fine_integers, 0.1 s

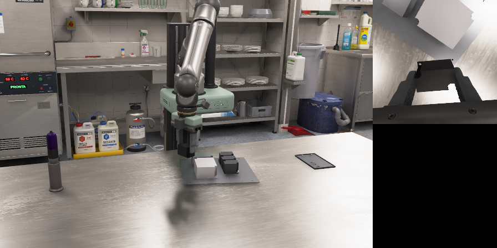R 545 -183 125, 0 0 -100, 90 44 0, 53. Base. Camera 1755 -597 595, -91 31 -29, 32 95 2
54478,-18269,12463,16662,26622,25,5338,0,0,0

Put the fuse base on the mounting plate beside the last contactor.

55747,-13559,12212,13304,28439,11,4338,-1,-7,0
